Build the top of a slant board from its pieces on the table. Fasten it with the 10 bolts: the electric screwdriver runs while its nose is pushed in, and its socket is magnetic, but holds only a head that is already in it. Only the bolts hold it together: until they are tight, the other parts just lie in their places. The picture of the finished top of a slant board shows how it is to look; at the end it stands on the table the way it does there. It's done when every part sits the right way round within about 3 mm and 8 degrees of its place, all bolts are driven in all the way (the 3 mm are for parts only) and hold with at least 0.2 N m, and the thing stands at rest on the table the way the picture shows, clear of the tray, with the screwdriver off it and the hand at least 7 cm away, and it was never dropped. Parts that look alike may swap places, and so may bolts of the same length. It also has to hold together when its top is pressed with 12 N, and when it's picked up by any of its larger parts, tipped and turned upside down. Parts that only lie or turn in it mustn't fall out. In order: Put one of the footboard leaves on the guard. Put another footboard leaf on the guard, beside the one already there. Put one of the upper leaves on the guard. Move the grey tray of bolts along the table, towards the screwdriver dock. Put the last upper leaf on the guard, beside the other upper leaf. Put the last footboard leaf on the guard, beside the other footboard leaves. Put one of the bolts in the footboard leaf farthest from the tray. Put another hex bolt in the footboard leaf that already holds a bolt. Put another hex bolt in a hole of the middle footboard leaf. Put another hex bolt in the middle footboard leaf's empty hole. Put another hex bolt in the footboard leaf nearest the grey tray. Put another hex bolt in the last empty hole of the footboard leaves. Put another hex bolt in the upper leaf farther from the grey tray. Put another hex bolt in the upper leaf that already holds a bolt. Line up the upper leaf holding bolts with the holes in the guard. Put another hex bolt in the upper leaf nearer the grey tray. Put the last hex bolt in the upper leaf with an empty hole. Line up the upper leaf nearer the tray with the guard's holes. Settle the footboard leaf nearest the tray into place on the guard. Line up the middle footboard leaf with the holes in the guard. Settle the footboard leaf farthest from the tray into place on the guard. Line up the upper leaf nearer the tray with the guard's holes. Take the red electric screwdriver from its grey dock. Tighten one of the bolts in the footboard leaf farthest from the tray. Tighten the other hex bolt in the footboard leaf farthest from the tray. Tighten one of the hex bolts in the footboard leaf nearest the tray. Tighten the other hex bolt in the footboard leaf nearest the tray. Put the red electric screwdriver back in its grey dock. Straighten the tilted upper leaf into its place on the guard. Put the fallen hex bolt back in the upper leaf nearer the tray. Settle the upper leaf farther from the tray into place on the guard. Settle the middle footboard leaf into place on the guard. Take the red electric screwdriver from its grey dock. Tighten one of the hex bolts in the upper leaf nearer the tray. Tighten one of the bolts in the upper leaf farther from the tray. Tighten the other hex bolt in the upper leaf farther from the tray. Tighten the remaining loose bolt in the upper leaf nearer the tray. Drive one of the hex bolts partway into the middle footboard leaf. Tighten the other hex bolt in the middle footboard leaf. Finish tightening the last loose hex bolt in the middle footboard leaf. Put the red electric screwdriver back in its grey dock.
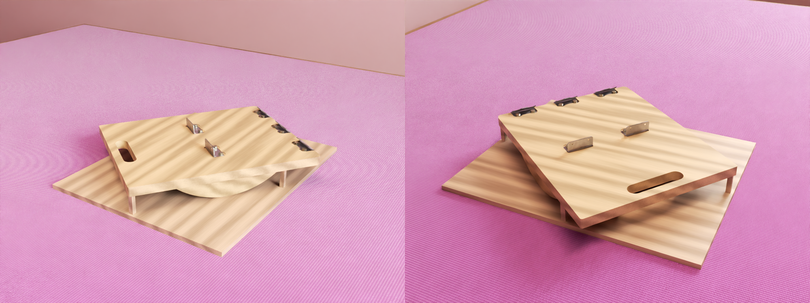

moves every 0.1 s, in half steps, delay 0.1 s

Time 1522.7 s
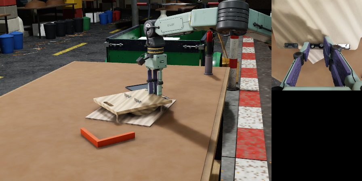C516 R516605614501600497448503585031e572528547

hold
hold
hold
hold
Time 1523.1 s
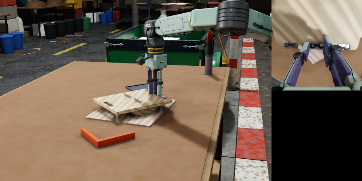C516 R516605614501600497448503585031e572529547

hold
R500498500
R499496501
R499494501
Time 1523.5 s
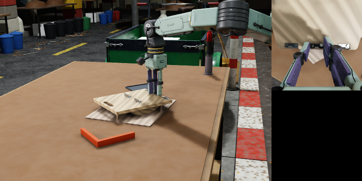C516 R516605614501600497448503585031e572528547

R500492500
hold
hold
hold
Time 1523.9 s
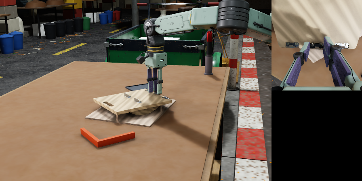C516 R516604614501600497448503585031e573528547

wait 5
R500502500
R501506499
R501508499
hold
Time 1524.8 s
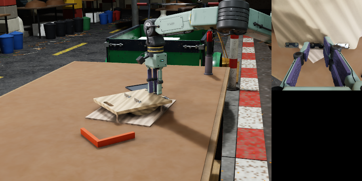C516 R516604614501600497448503585031e573528547

hold
R500500500
hold
hold
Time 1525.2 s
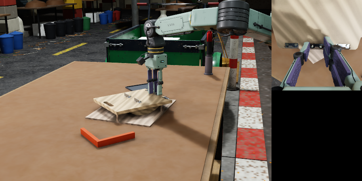C516 R516605614501600497448503585031e573528547

hold
hold
hold
R500498500
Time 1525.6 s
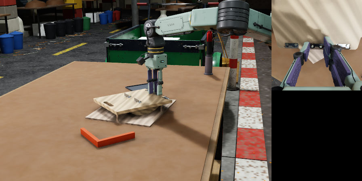C516 R516605614501600497448503585031e572528547

R500496500
R500494500
R500494500
R500494500
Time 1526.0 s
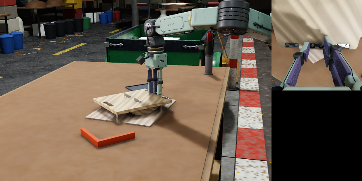C516 R516604614501600497448503585031e573528547

hold
hold
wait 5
R500502500
R500506500
